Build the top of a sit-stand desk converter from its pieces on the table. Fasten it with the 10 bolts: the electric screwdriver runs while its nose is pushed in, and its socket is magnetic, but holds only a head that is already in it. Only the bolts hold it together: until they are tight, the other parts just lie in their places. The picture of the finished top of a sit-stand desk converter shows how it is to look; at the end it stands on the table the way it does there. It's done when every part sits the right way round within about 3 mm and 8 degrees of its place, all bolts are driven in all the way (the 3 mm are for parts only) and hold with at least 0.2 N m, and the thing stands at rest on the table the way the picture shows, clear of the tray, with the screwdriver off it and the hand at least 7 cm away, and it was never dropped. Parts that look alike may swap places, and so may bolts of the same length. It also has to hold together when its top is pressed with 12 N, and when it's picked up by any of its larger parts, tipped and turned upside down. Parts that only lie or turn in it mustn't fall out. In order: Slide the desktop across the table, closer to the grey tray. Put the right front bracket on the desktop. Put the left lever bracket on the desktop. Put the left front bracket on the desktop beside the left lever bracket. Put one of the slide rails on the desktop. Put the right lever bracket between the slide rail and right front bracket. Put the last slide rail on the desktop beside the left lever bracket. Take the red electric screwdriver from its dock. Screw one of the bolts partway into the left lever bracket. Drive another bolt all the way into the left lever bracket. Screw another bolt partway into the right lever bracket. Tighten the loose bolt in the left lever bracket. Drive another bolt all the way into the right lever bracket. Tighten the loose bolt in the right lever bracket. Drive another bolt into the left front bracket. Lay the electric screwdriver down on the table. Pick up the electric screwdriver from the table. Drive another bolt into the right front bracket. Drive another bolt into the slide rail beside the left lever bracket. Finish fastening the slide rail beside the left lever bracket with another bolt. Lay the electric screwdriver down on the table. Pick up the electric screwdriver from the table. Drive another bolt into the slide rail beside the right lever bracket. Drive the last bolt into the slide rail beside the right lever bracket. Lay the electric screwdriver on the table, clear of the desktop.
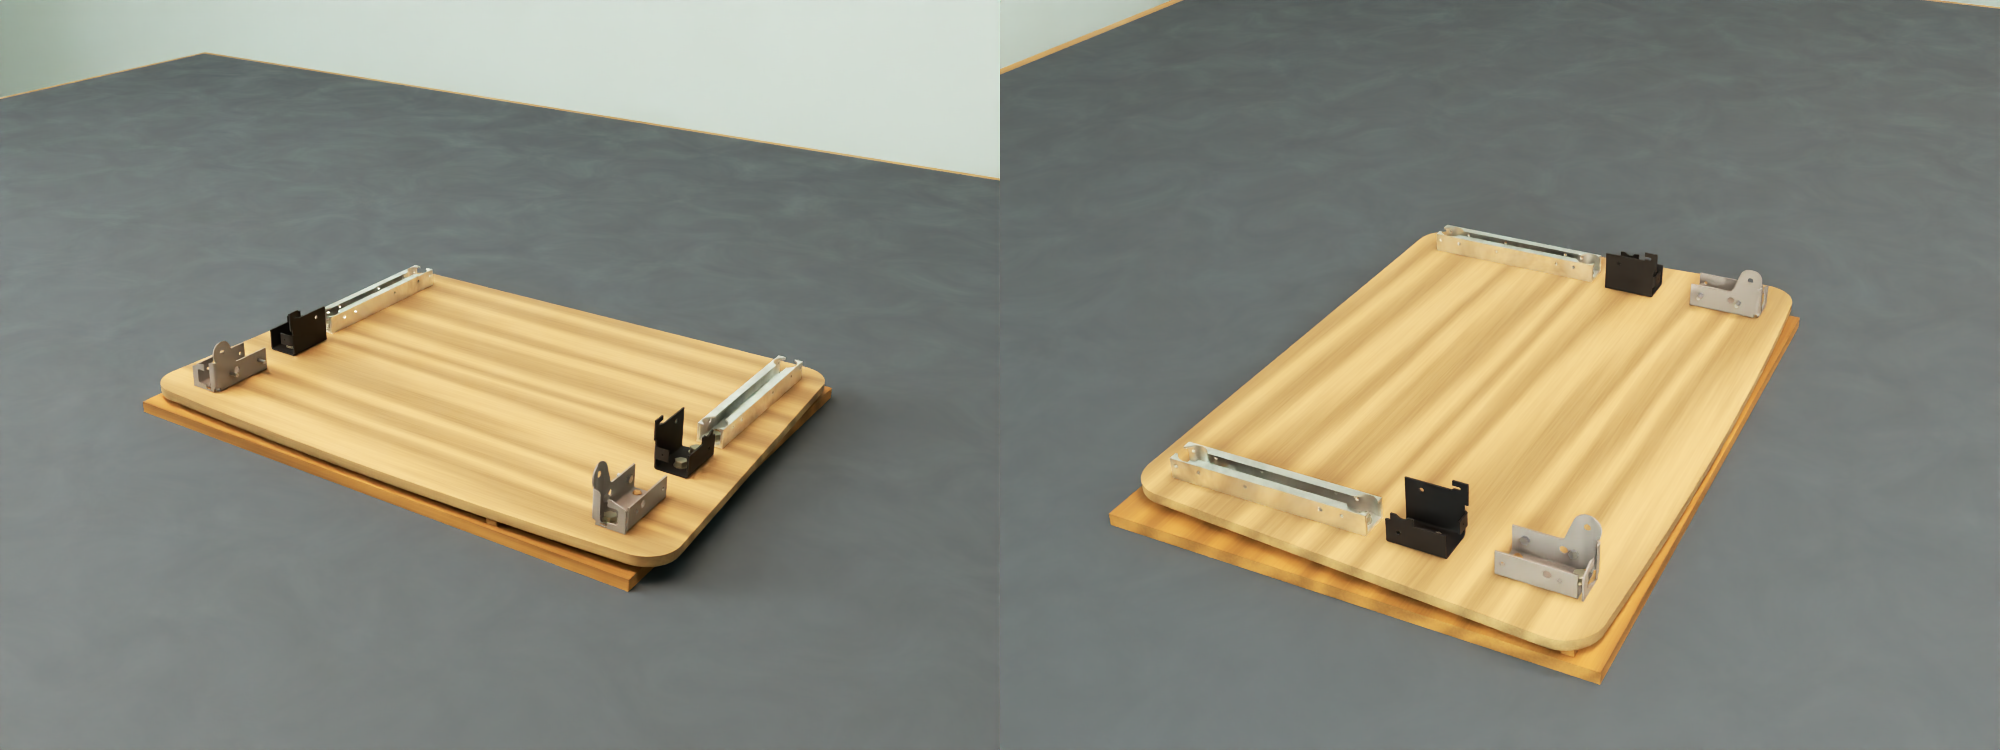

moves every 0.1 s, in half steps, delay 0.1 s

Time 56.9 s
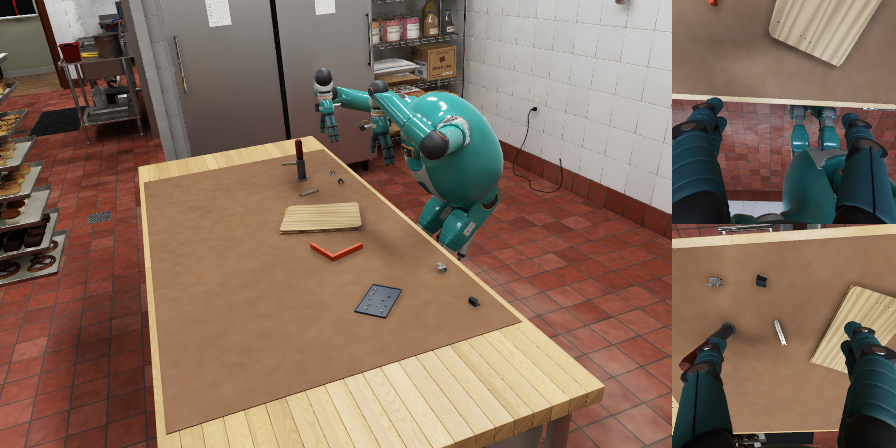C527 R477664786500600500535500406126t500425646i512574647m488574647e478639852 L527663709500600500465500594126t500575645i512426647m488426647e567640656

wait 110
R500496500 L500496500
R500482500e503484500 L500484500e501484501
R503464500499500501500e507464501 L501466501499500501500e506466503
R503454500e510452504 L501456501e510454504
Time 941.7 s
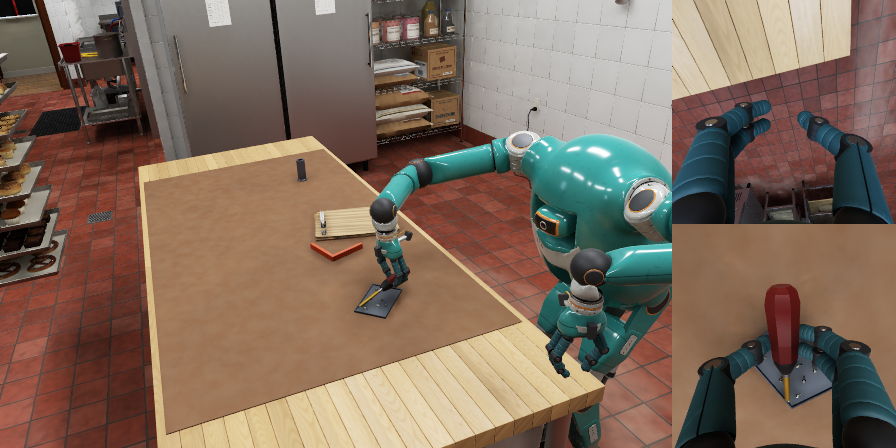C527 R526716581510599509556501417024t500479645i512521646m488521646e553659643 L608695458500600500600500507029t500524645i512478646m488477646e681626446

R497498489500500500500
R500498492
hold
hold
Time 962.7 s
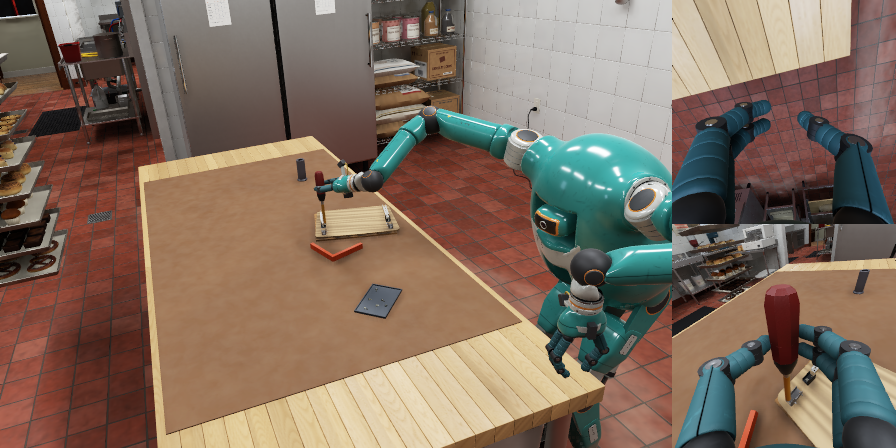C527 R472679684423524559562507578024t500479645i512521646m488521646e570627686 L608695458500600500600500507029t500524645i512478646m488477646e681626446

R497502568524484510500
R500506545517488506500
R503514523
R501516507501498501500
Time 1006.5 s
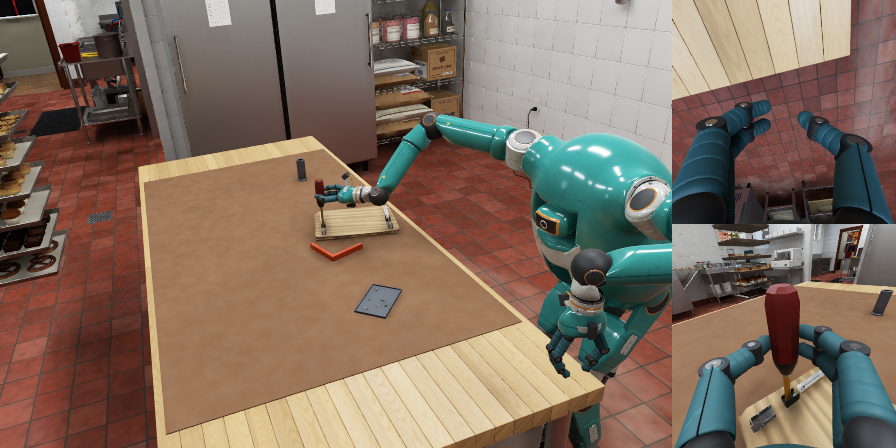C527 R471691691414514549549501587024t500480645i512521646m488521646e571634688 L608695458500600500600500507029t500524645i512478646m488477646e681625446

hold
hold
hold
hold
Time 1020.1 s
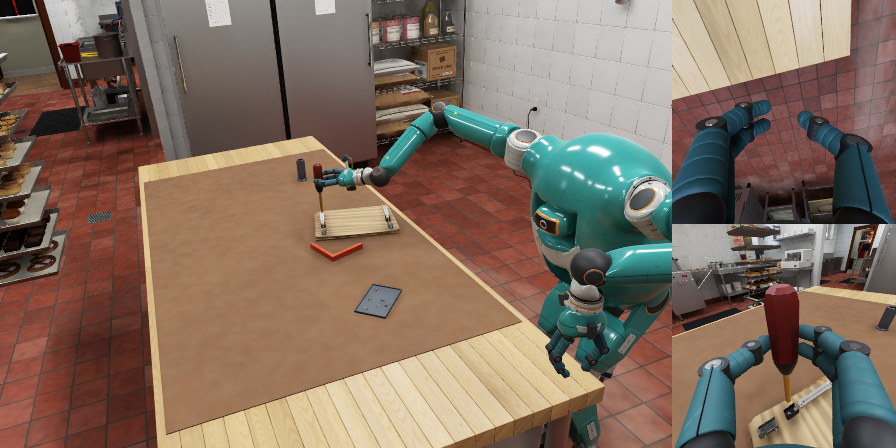C527 R471677690410515542543500590024t500479645i512521646m488521646e580627693 L608695458500600500600500507029t500524645i512478646m488477646e682625444

B500522500
B500520500
B500512500
hold
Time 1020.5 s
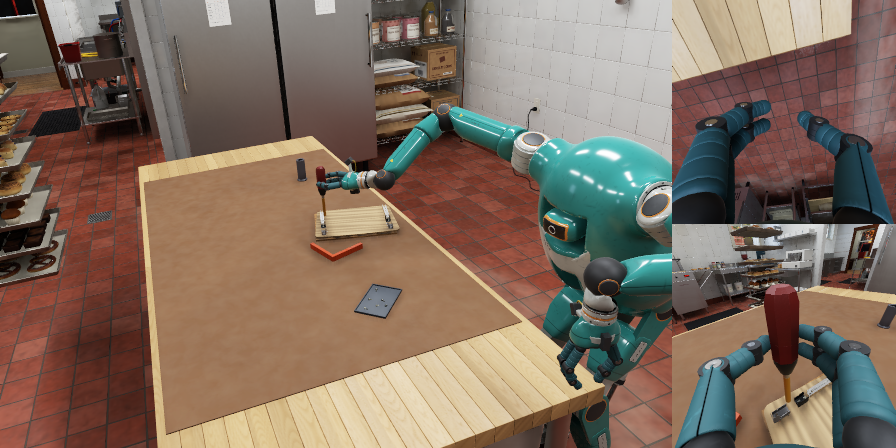C527 R475676681410514542543500591024t500479645i512521646m488521646e583627685 L611695449500600500600500507029t500524645i512478646m488477646e684625436

hold
hold
hold
hold
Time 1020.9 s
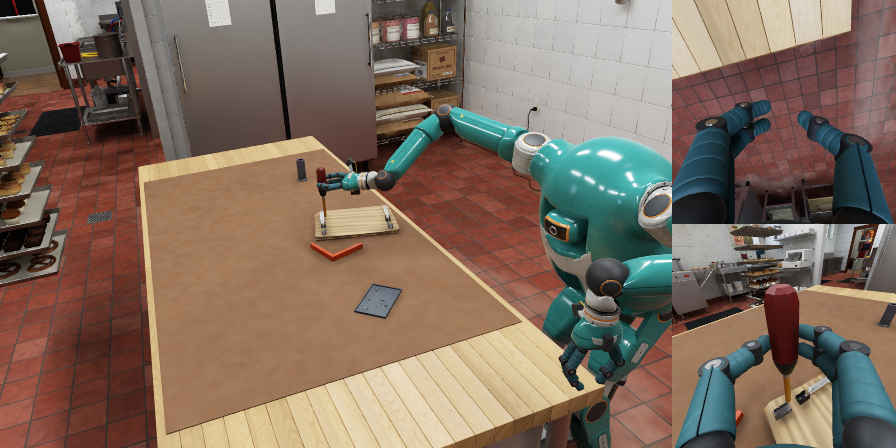C527 R474676681410515542543500590024t500479645i512521646m488521646e582627686 L611695449500600500600500507029t500524645i512478646m488477646e684625437

hold
hold
hold
hold
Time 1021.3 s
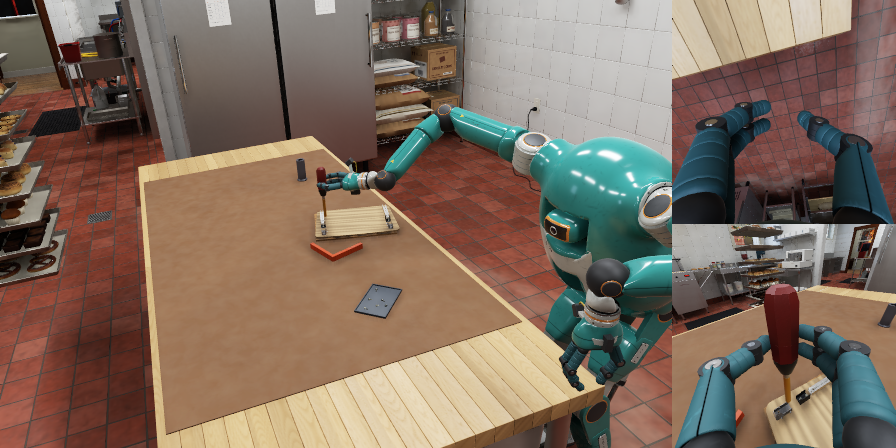C527 R475676681410515542543500591024t500479645i512521646m488521646e583627685 L611695449500600500600500507029t500524645i512478646m488477646e684625436

hold
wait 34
R503498500499502499500
R510498504499508496500
R517498508496514493500
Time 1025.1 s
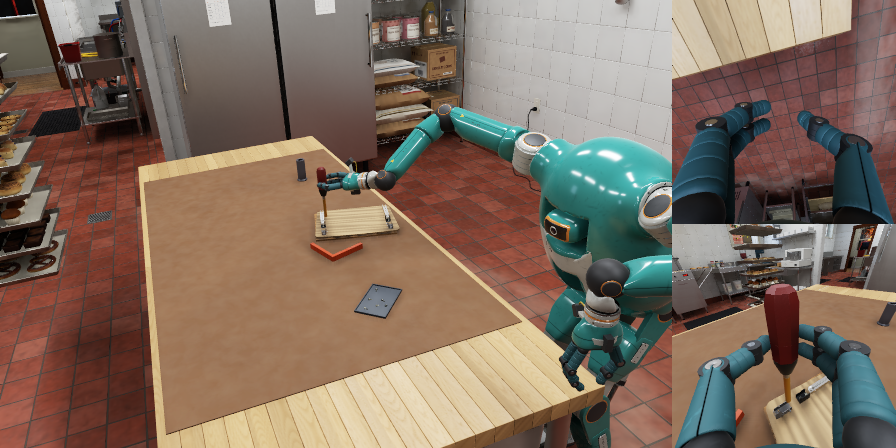C527 R475676682412516544545500589024t500479645i512521646m488521646e583626685 L611695449500600500600500507029t500524645i512478646m488477646e684625436

R526500511491520489500
R533500513491526486500
R537500511490528484500
R540500508487528485500
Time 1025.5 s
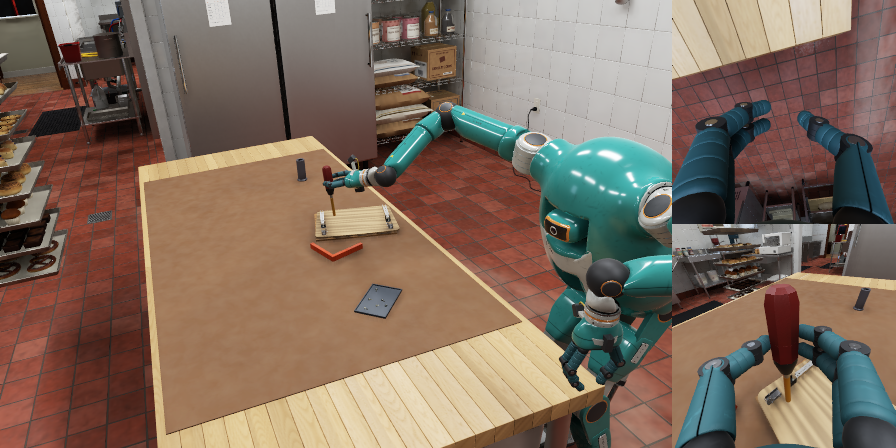C527 R482677684423528558560501580024t500479645i512521646m488521646e583625685 L611695449500600500600500507029t500524645i512478646m488477646e684625436

R542500505489528486500m500482494
R545502503489530486500
R548504497486530486500
R551504491484530487500
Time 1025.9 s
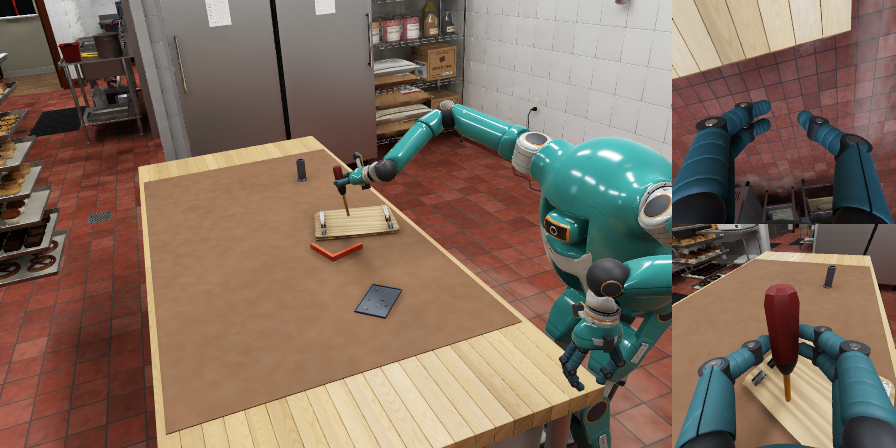C527 R493678685441542569576501565024t500479645i512521646m488521646e583623685 L611695449500600500600500507029t500524645i512478646m488477646e684625436

R552504487484530487500
R552504481483530489500
R554506477482532490500
R555510473482532490500
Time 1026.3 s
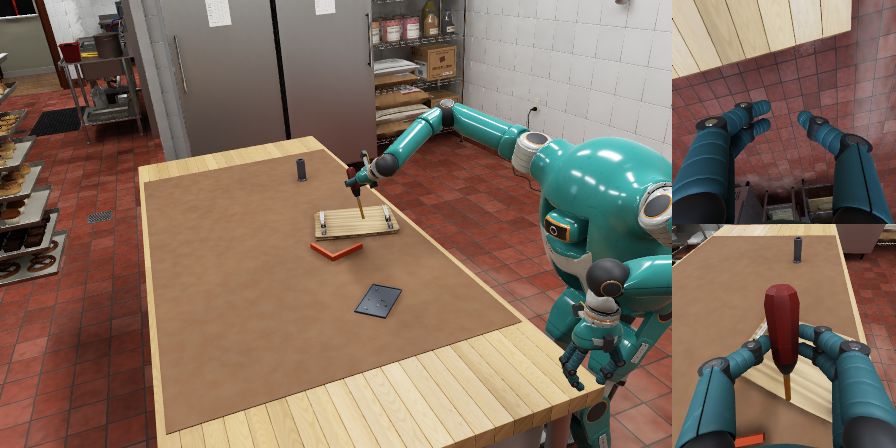C527 R505679682462555574589501546024t500479645i512521646m488521646e582622684 L611695449500600500600500507029t500524645i512478646m488477646e684625436

R556512469480532492500
R555512462479534493500
R554514454479534493500e487492485
R551514449477534494500
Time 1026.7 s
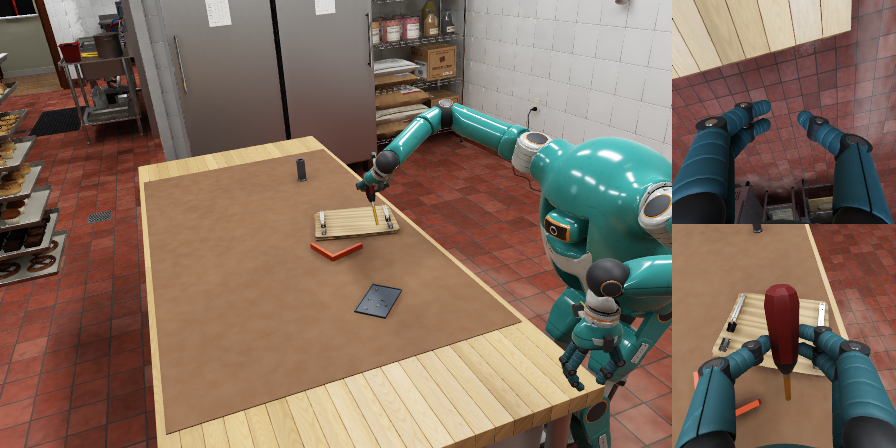C527 R518683674483568571597500523024t500479645i512521646m488521646e580621681 L611695449500600500600500507029t500524645i512478646m488477646e684625436

R548516443477536497500
R546520436476536499500
R542520429475536500500
R539522423475538500500
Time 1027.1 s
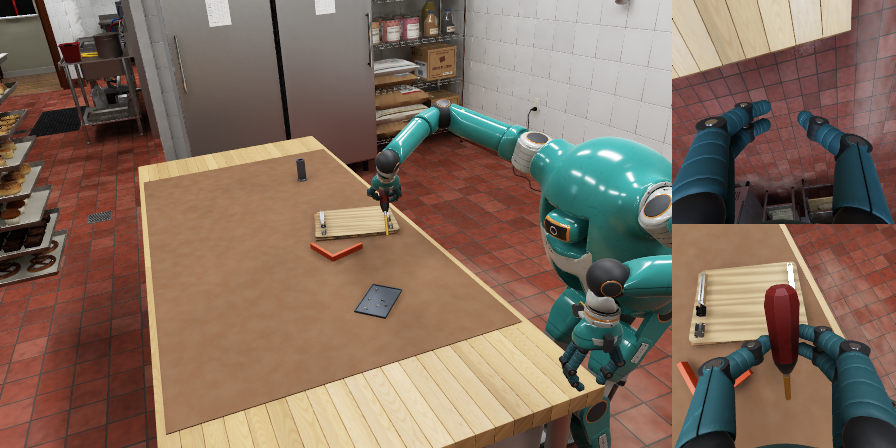C527 R528687660502580559600501496024t500479645i512521646m488521647e577622678 L611695449500600500600500507029t500524645i512478646m488477646e684625436

R534524418475540503500
R526524414475540506500e483500480
R519524409473542507500
R511526407473542510500
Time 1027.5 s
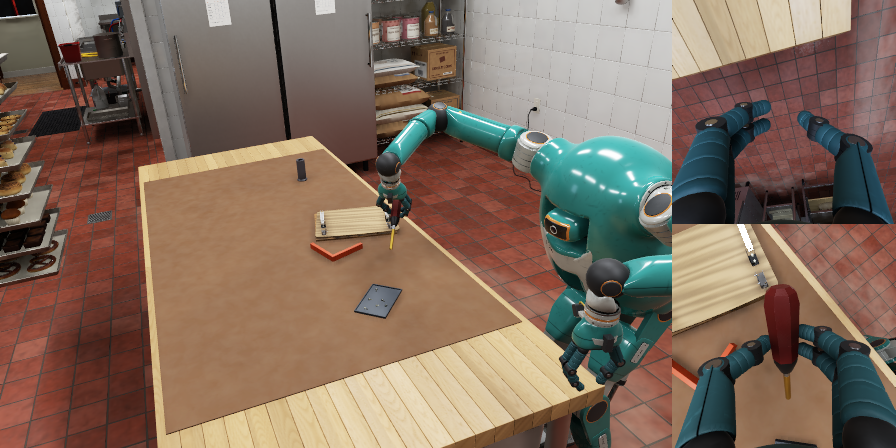C527 R535692640514590540594501466024t500479645i512521646m488521647e573622673 L611695449499600500600501507029t500524645i512478646m488477646e684625436

R504530405473542513500
R498530408475540514500e484508479
R493536414477538514500
R490544431482530513500
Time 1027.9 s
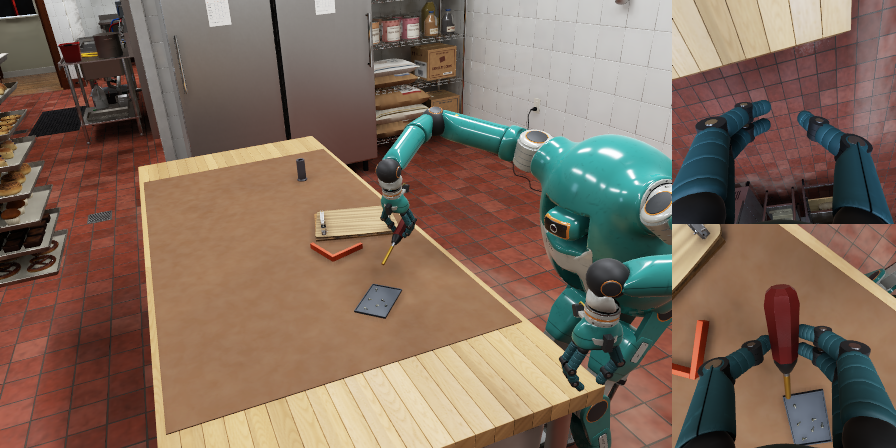C527 R535700620514597519579501439024t500479645i512521646m488521647e568625668 L611695449499600500600501507029t500524645i512478646m488477646e684624436

R494552460487518507500
R497546486
R500536497499502501500
R500522497e496502496
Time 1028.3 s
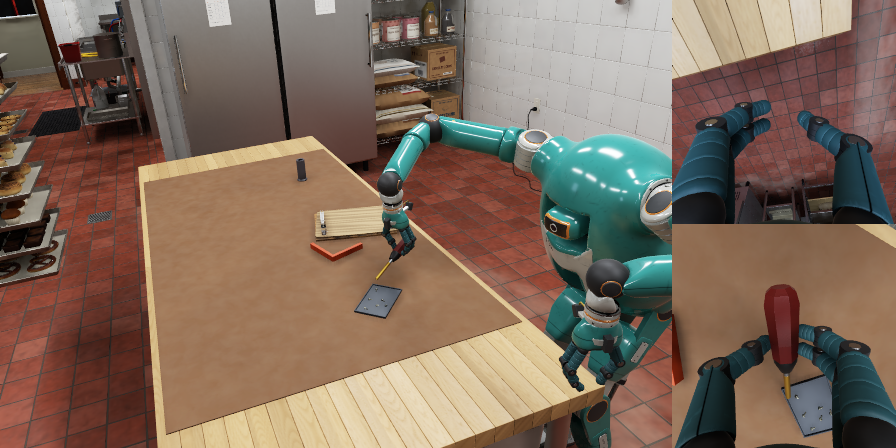C527 R534710614512598513574500432024t500479645i512521646m488521647e566630666 L611695449500600500600500507029t500524645i512478646m488477646e684625436

hold
hold
R499494501
R501502501
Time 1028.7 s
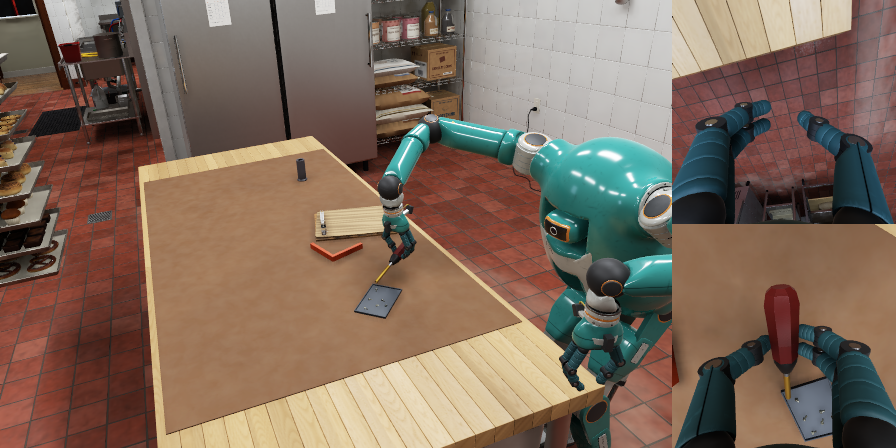C527 R534711614512598513574500432024t500479645i512521646m488521647e566629666 L611695449500600500600500507029t500524645i512478646m488477646e684625436

Rm500482493
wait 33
Rt500522491
hold
hold
hold
hold
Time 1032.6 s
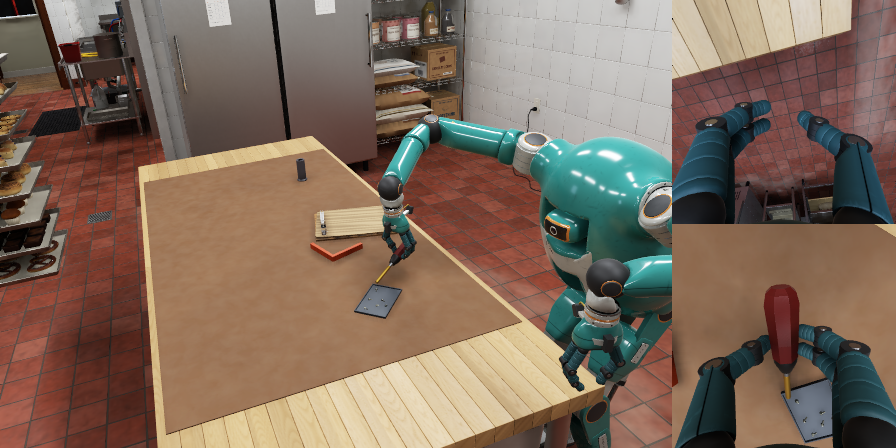C527 R534711614512598513574500432024t500479645i512521646m488521647e566629666 L611695449500600500600500507029t500524645i512478646m488477646e684625436

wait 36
Rm500481493
R500482500
R501460499
R507452496497504503500
R516462490493508507500
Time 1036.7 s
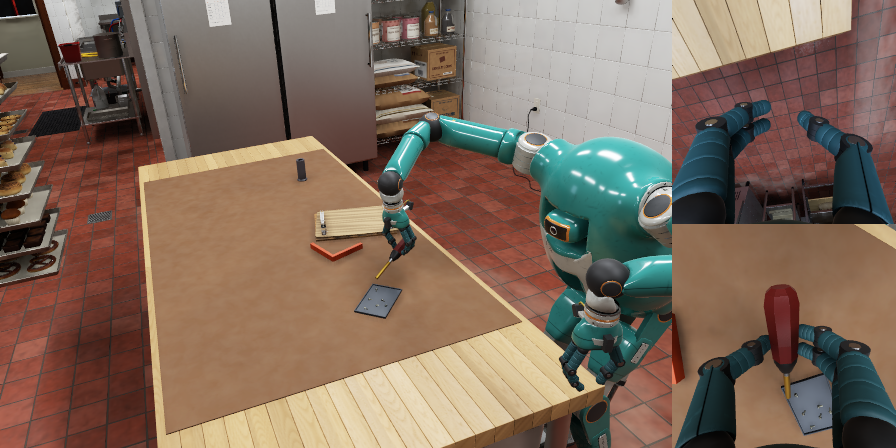C527 R535705614511599512573500432024t500479645i512521646m488521647e567627667 L611695449500600500600500507029t500524645i512478646m488477646e684625436

R513498490494508506500
R506538494
R501550499499500499500
R499536501
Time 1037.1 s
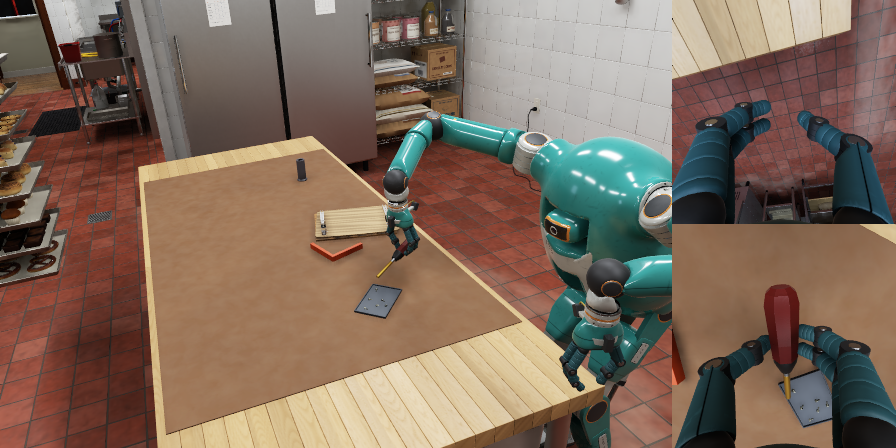C527 R536710612509599509571500429024t500479645i512521646m488521647e568629668 L611695449500600500600500507029t500524645i512478646m488477646e684625436

R500518500
hold
hold
hold
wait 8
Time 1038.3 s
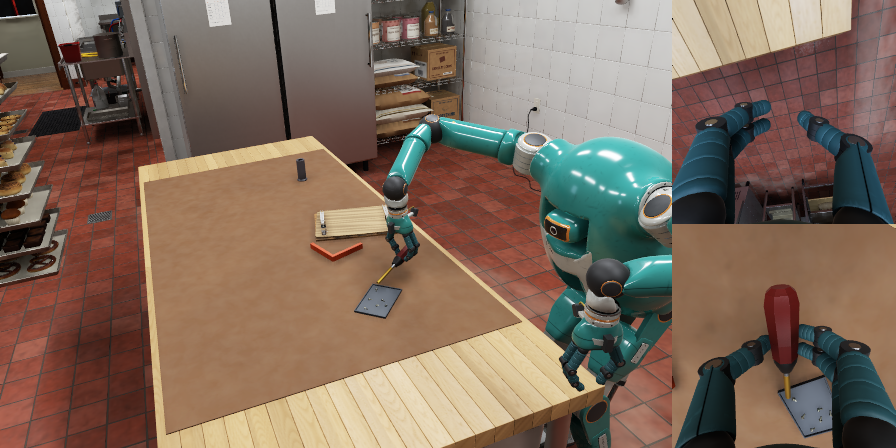C527 R536712612509599509571500429024t500479645i512521646m488521647e567630668 L611695449500600500600500507029t500524645i512478646m488477646e684625436

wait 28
Ri500484495
hold
hold
Ri500483494
hold
hold
hold
hold
R499500499
R496500496
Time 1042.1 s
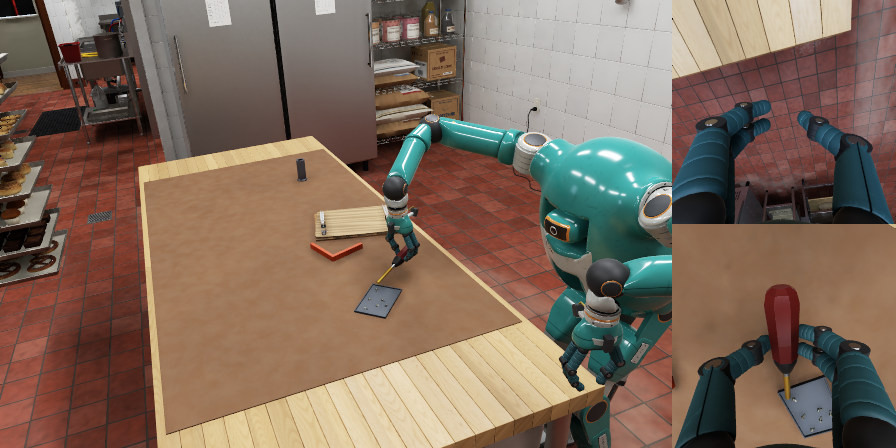C527 R536712612509599509571500429024t500479645i512521646m488521647e567630668 L611695449500600500600500507029t500524645i512478646m488477646e684625436

R493500493
R490502490
R489504489
R487504487
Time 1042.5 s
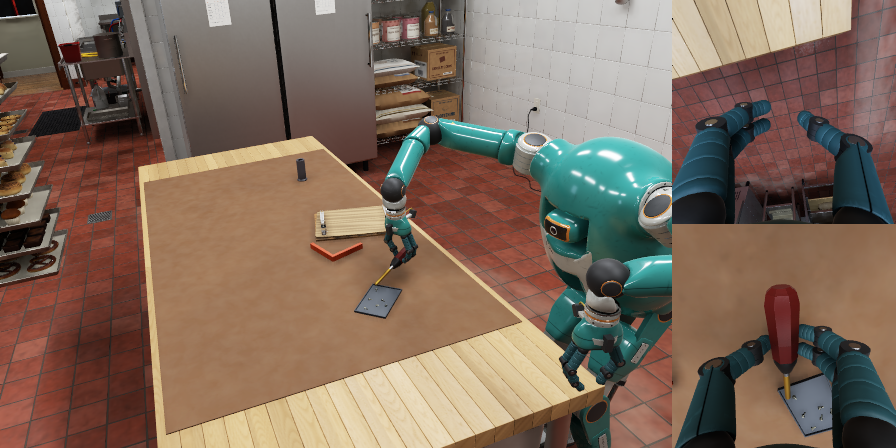C527 R534713610510599509571500429024t500479645i512521646m488521647e566631665 L611695449500600500600500507029t500524645i512478646m488477646e684625436

R490506487e491498483
R497506489
R504504487
R510504490
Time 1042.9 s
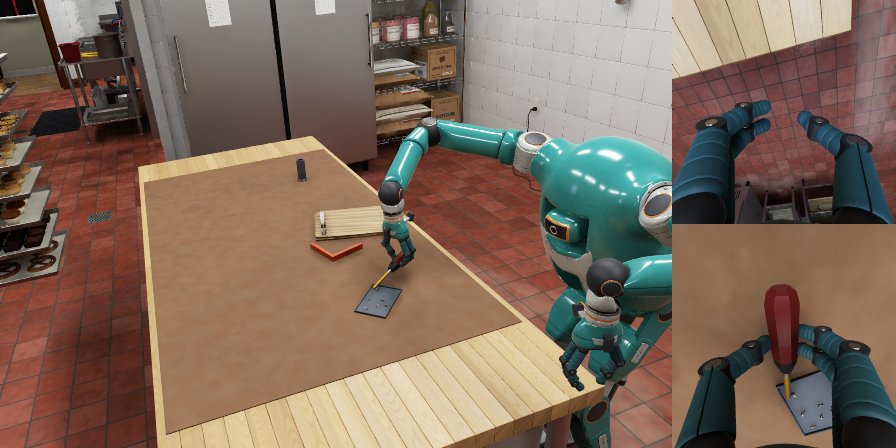C527 R533715608510599509571500429024t500479645i512521646m488521647e564631663 L611695449500600500600500507029t500524645i512478646m488477646e684625436

R511500491
R510498493
R506498494
hold
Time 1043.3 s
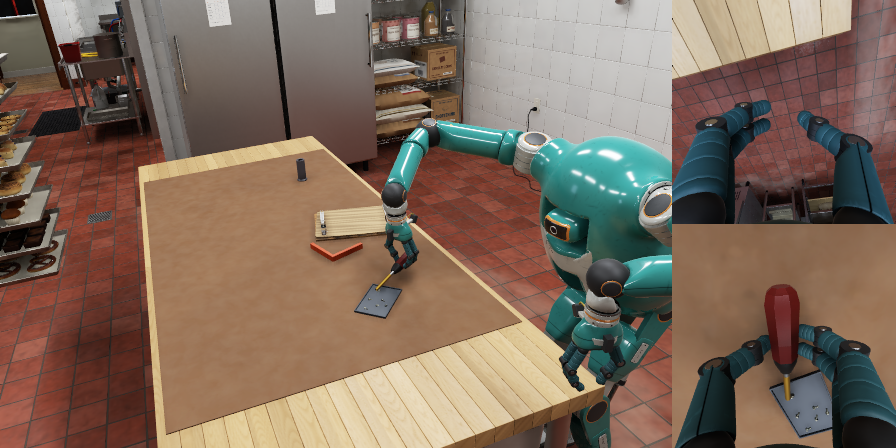C527 R535715606509599509571500429024t500479645i512521646m488521647e564631662 L611695449500600500600500507029t500524645i512478646m488477646e684625436

hold
R499494501
R500490503
R504482501500502500500
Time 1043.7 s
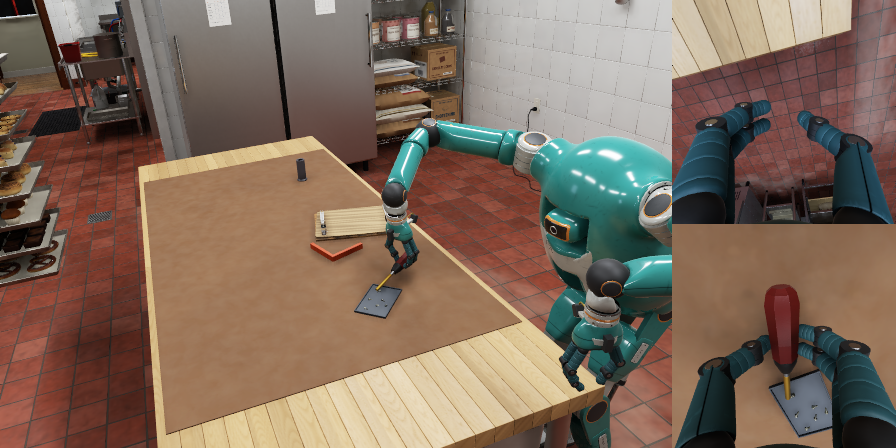C527 R535714606509599509571500429024t500479645i512521646m488521647e564631663 L611695449500600500600500507029t500524645i512478646m488477646e684625436

R511480494500510500500
R523486480500524500500
R531496469500536500500
R535498462500542500500
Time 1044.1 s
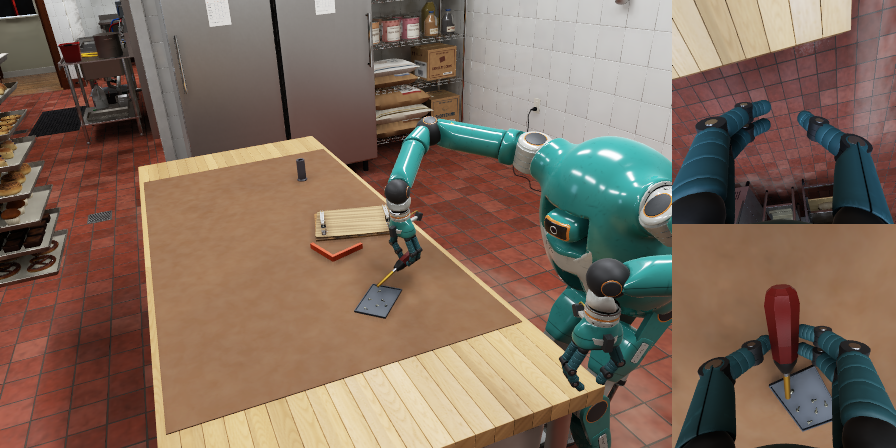C527 R540712603511599507558500419024t500479645i512521646m488521647e564630662 L611695449500600500600500507029t500524645i512478646m488477646e684625436

R535498459500546500500
R532498456500548500500e491496480
R528498455500548500500
R524498453500548500500
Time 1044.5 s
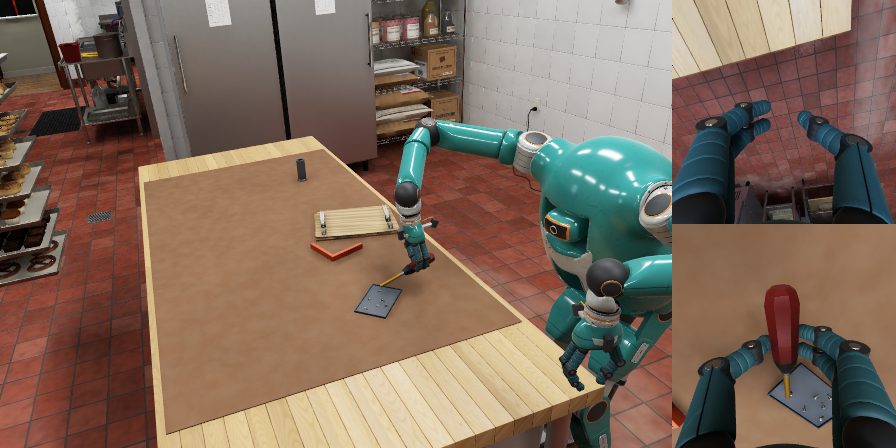C527 R547712593512599503526500403024t500479645i512521646m488521647e562630658 L611695449500600500600500507029t500524645i512478646m488477646e684625436

R520500455500546500500
R514500458499542501500
R510500465499534501500
R510500476500524500500e494496483
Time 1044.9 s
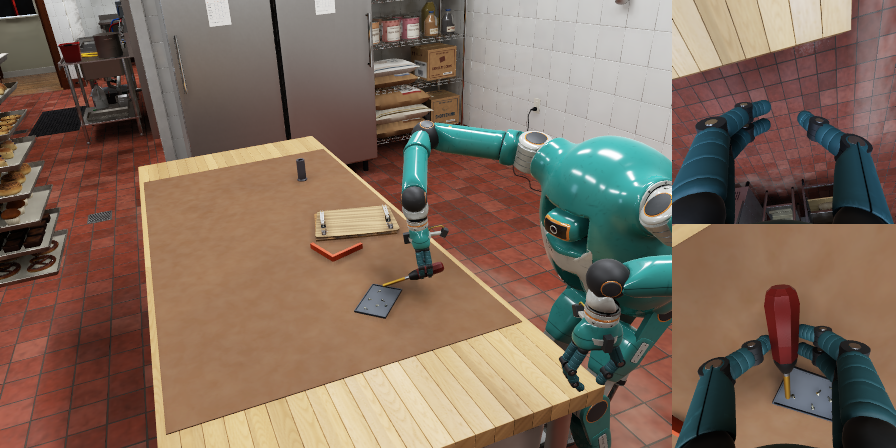C527 R550712584513599499495500400024t500479645i512521646m488521647e560631653 L611695449500600500600500507029t500524645i512478646m488477646e684625436

R508498486500514500500
hold
hold
hold
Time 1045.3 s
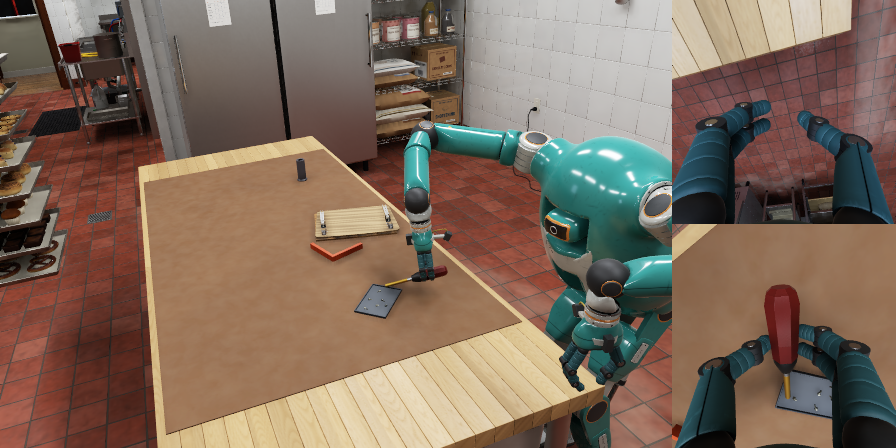C527 R551712582513599499489500401024t500479645i512521646m488521647e560630652 L611695449500600500600500507029t500524645i512478646m488477646e684625436

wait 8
R500498500500502500500
hold
R500498500500500500500
hold
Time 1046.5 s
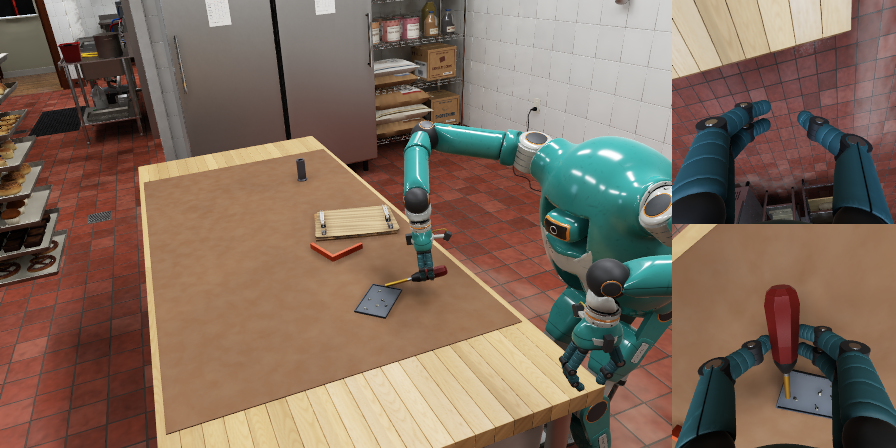C527 R551712582513599499488500401024t500479645i512521646m488521647e560630652 L611695449500600500600500507029t500524645i512478646m488477646e684625436

hold
hold
hold
hold
hold
hold
hold
hold
hold
hold
hold
hold
hold
hold
Rm500481492
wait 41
R497500500
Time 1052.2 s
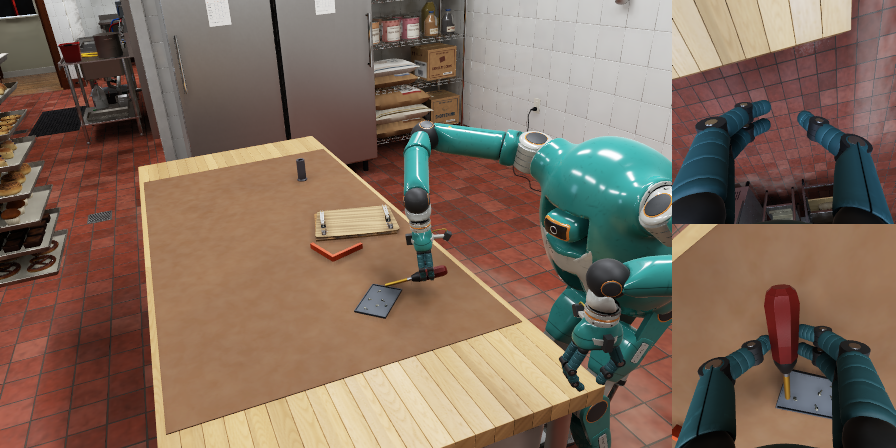C527 R551712582513599499488500401024t500479645i512521646m488521646e560630652 L611695449500600500600500507029t500524645i512478646m488477646e684625436

R492502500
R487504499
R483506500m500482493
R482506502
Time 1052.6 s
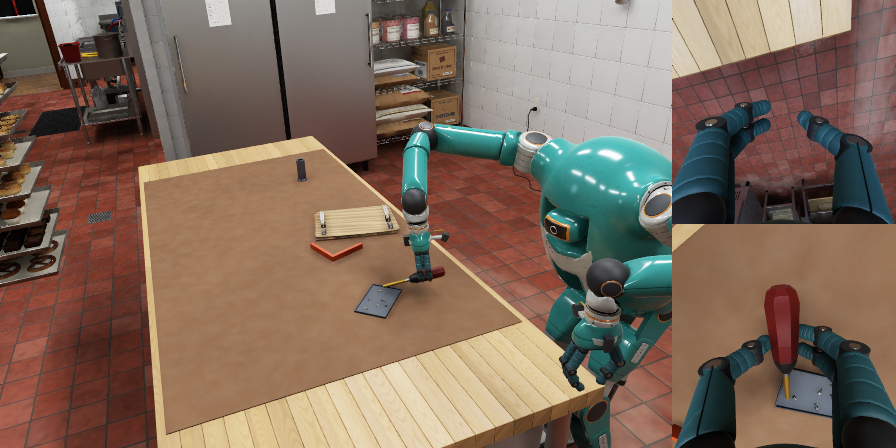C527 R548713582513599499488500401024t500479645i512521646m488521646e559631651 L611695449500600500600500507029t500524645i512478646m488477646e684625436

R484506501
R489506497
R493508490
R496504487
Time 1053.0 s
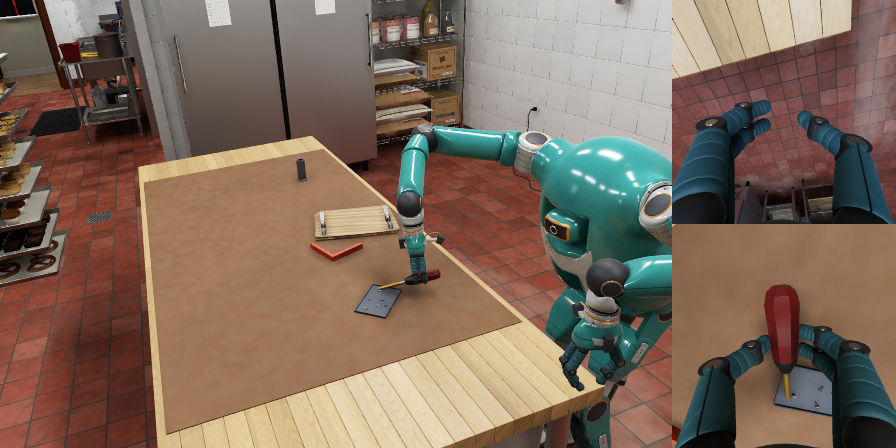C527 R546715581513599499488500401024t500479645i512521646m488521646e559633650 L611695449500600500600500507029t500524645i512478646m488477646e684625436

R497500486
R499498487
R500498492
hold
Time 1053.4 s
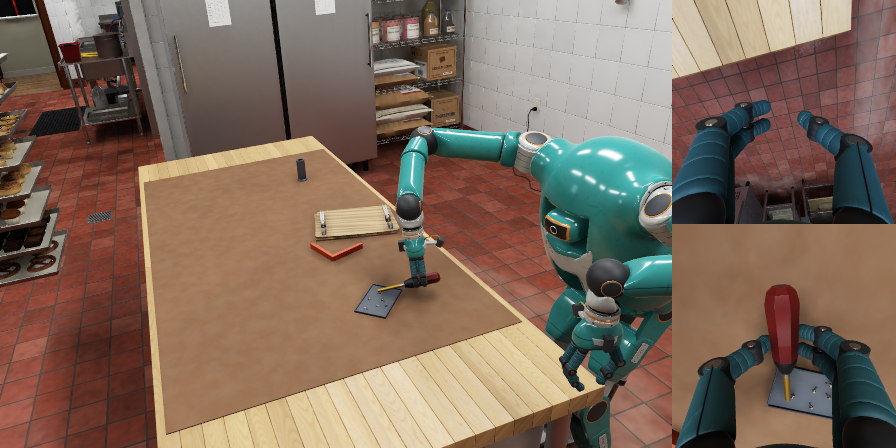C527 R545715579513599499488500401024t500479645i512521646m488521646e558633647 L611695449500600500600500507029t500524645i512478646m488477646e684625436

hold
R501496501
R501492501
R503484497500502500500
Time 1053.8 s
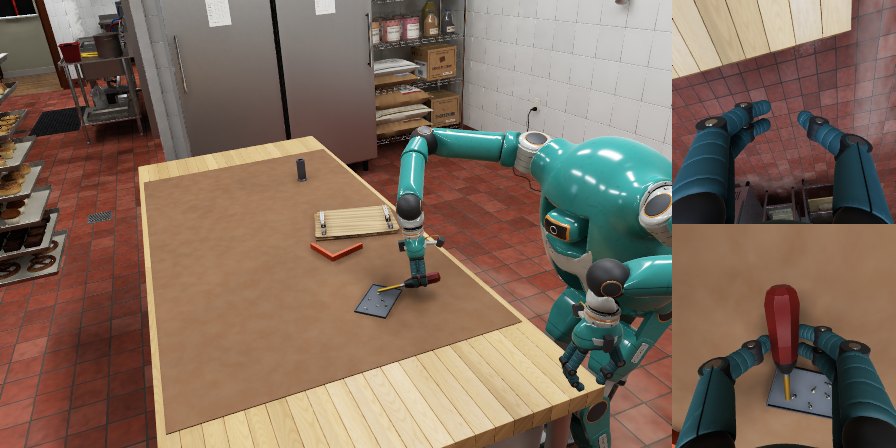C527 R546715579513599499488500401024t500479645i512521646m488521646e558633648 L611695449500600500600500507029t500524645i512478646m488477646e684625436

R503480492500506500500
R500486475500520500500
R494494458500534500500e491496469
R490498451500542500500
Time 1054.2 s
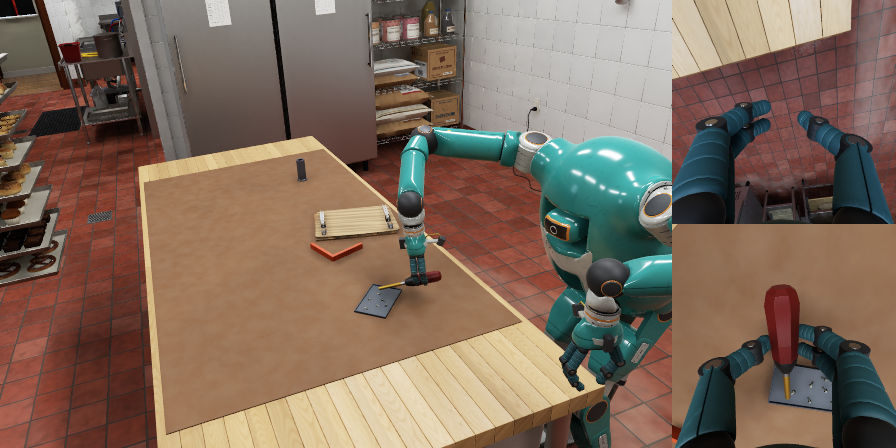C527 R545712574513599497474500403024t500479645i512521646m488521646e557632644 L611695449500600500600500507029t500524645i512478646m488477646e684625436

R490498448500546500500
R484494448499548501500
R483498449499548501500
R477498452499548501500e497500460
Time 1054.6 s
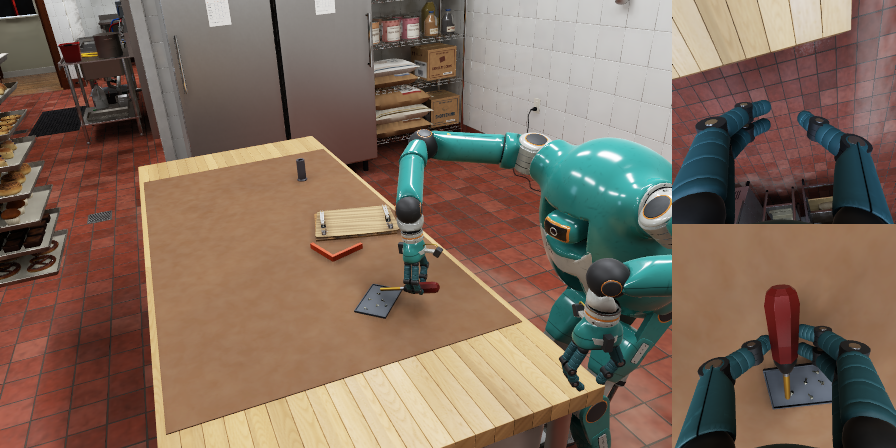C527 R542712562511599492442500419024t500479645i512521646m488521646e555633636 L611695449500600500600500507029t500524645i512478646m488477646e684626436

R474498455500548500500
R474500461500544500500
R479504468500538500500
R484496473499528501500
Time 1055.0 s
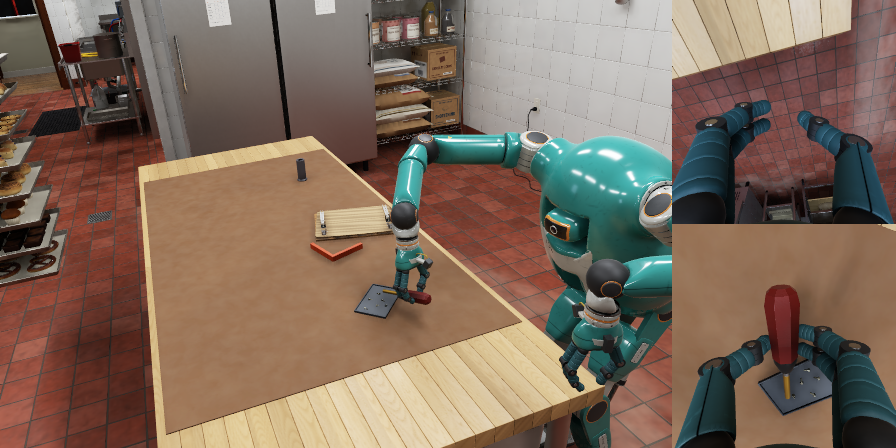C527 R537712553508599490418501442024t500479645i512521646m488521646e555634628 L611695449500600500600500507029t500524645i512478646m488477646e684625436

R493496482499516501500
R499500490499508501500
hold
hold
